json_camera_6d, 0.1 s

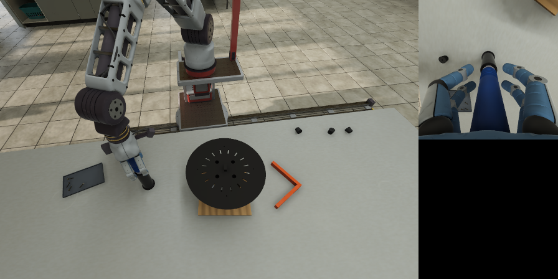R -237 85 620, 2 63 77, 46 68 -57, 51, tips 18 -33 146, 18 34 147, -18 34 147, -18 -33 147. Base. Camera 672, -3 -62 -78
{"arm": {"position": [-0.237, 0.085, 0.620], "rotation": [0.888, -0.364, 0.281, 0.460, 0.682, -0.569], "gripper": 0.051, "thumb": [0.018, -0.033, 0.146], "index": [0.018, 0.034, 0.147], "middle": [-0.018, 0.034, 0.147], "ring": [-0.018, -0.033, 0.147]}, "base": [0.000, 0.000, 0.000]}

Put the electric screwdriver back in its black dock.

{"arm": {"position": [-0.237, 0.085, 0.620], "rotation": [0.888, -0.364, 0.281, 0.460, 0.682, -0.568], "gripper": 0.048, "thumb": [0.018, -0.032, 0.146], "index": [0.018, 0.031, 0.147], "middle": [-0.018, 0.031, 0.147], "ring": [-0.018, -0.031, 0.147]}, "base": [0.000, 0.000, 0.000]}
